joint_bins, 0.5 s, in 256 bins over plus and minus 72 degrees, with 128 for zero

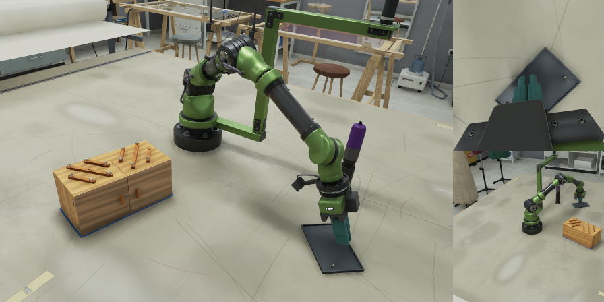R joints -52 54 22 71 -23 44 -33, 227 569 796, -1 38 -92, 100 4 0, 6. Camera 879 607 1348, -75 -42 -51, -52 85 6

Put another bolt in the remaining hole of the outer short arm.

113 120 114 140 103 123 220 18
